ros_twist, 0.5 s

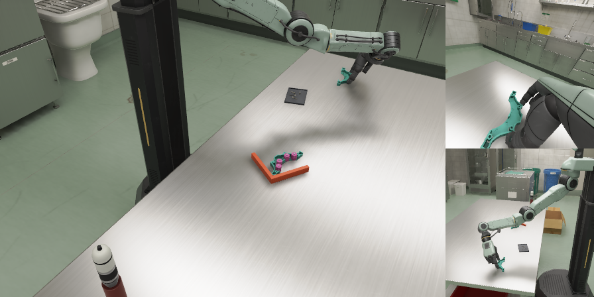R 590 398 780, -39 -3 -92, -5 100 -2, 45, tips 19 12 149, 19 100 150, 8 53 79, -13 49 71. Base. Camera 694 -1130 1542, -33 71 -63, 91 41 -1

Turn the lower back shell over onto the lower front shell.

twist: {linear: {x: 0.000, y: -0.001, z: 0.013}, angular: {x: 0.00, y: -0.01, z: -0.01}}
gripper: {position: 0.030}
thumb: {thumb_x: 0.000, thumb_y: 0.000, thumb_z: 0.000}
index: {index_x: 0.000, index_y: 0.000, index_z: 0.000}
middle: {middle_x: 0.000, middle_y: 0.002, middle_z: -0.003}
ring: {ring_x: 0.000, ring_y: 0.002, ring_z: -0.003}
cmd_vel: {linear: {x: 0.000, y: 0.000}, angular: {z: 0.000}}
